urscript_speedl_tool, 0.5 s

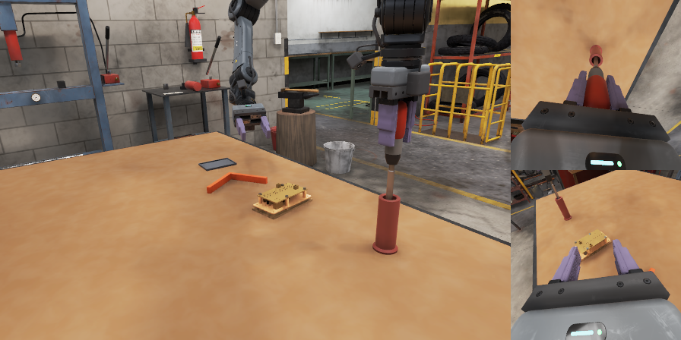R -10 240 989, 20 38 -91, -98 0 -21, 60. L 243 169 624, 0 100 0, 85 0 53, 34. Base. Camera 400, -1 33 94, 100 4 0

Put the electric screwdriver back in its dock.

speedl(in_tool([0.000, 0.000, 0.000, 0.00, 0.00, 0.00]), a=5) # right
rq_move(93) # right
speedl(in_tool([-0.001, -0.001, 0.116, 0.00, 0.00, 0.00]), a=5) # left
rq_move(254) # left
set_base([0.000, 0.000, 0.000])
